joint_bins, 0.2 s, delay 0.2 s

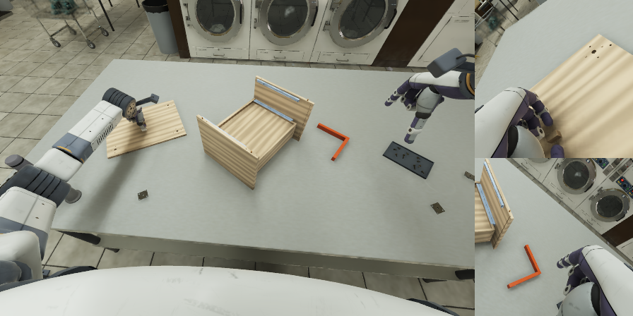R joints 52 70 -26 125 69 -92 41, 480 -330 291, 0 0 -100, 100 0 0, 72, tips 15 -12 123, 15 105 124, 6 44 74, -10 40 66, -21 39 60. L joints 45 44 -41 67 31 -62 44, 676 449 11, 0 1 -100, -88 -47 0, 15, tips 17 -26 106, 17 -69 108, 6 -44 74, -10 -40 66, -21 -39 60. Torso joints 650. Base. Camera 123 6 592, 58 5 -81, 9 -100 0

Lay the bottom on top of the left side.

128 128 128 128 128 128 128 190 128 128 128 128 128 128 128 128 128 128 128 128 128 128 128 128 128 128 128 128 128 128 41 128 128 128 128 128 128 128 128 128 128 128 128 128 128 128 128 128 128 128
